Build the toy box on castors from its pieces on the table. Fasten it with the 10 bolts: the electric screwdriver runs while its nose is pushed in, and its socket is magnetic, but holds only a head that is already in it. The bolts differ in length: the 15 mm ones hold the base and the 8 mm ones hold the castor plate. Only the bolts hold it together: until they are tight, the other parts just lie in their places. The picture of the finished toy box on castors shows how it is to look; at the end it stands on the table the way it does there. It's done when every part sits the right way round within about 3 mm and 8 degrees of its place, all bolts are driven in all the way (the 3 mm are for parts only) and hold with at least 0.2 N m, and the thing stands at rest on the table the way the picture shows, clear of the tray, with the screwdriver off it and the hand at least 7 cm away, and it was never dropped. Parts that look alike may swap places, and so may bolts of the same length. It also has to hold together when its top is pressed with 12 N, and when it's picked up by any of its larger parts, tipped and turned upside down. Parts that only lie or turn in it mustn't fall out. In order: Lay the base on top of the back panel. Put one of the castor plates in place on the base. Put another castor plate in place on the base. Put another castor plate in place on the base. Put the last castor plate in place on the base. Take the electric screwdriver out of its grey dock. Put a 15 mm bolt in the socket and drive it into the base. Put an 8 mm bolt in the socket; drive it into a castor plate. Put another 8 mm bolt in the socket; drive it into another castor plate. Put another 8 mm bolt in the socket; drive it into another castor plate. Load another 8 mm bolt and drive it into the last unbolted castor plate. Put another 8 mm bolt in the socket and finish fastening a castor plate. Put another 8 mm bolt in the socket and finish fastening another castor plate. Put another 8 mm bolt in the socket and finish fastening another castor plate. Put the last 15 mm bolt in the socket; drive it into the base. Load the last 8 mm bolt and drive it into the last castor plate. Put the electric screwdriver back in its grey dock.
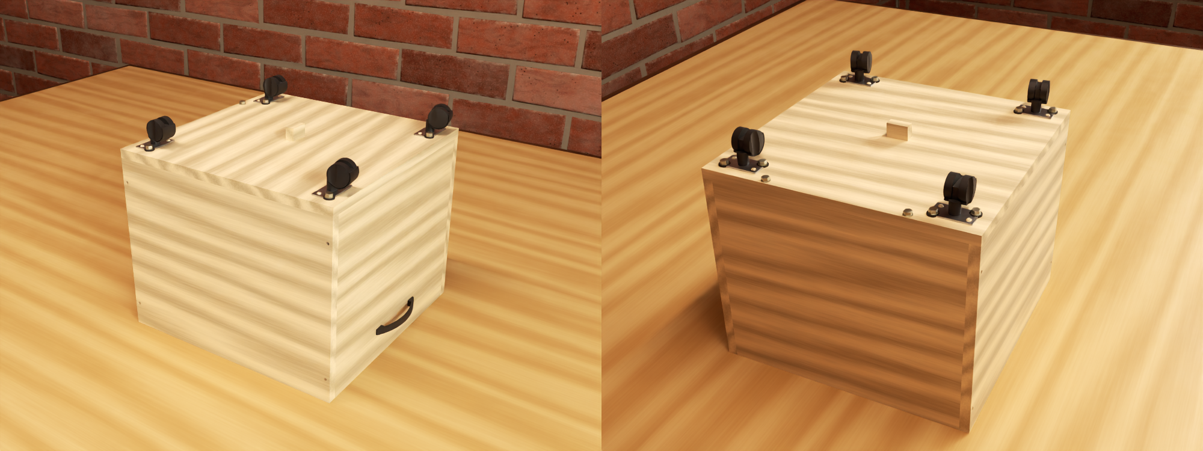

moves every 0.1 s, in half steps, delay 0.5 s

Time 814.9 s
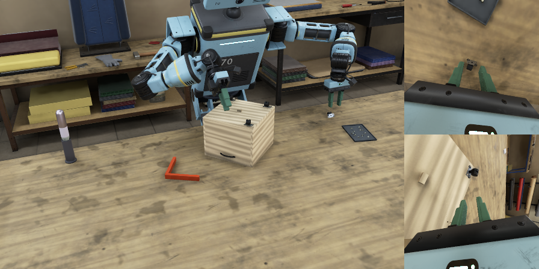C528 R516656600525568431509427432023e432650651 L647698682500600500405500469036e671632754

R456488513534552460500e478502511
R454488514538556469500
R452488514540560477500e488468492
R452488514539564483500e472438496 Le500492500
R446490516538566486500e464424502
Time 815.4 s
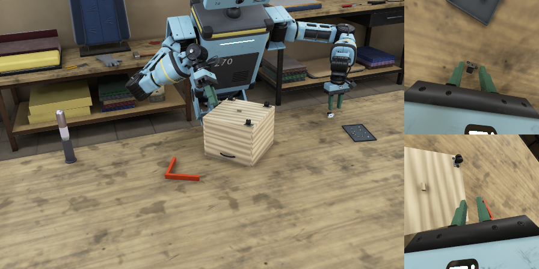C528 R504653604529575441449460424023e425653656 L647700682500600500405500469036e671632754

R447490519538566488500e465424507
R447492521537566492500e469428509
R447488519536566494500e474430512
R447490521534566497500e480444510
R449488521533568501500e491448506
